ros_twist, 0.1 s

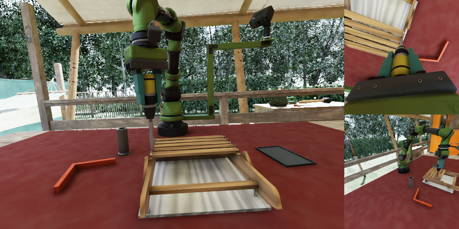R 456 -37 220, -1 0 -100, 55 -83 0, 34. Camera 864 39 243, -99 -4 -16, -4 100 -5

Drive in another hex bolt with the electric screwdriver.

twist: {linear: {x: 0.000, y: 0.000, z: 0.000}, angular: {x: 0.00, y: 0.00, z: 0.00}}
gripper: {position: 0.024}
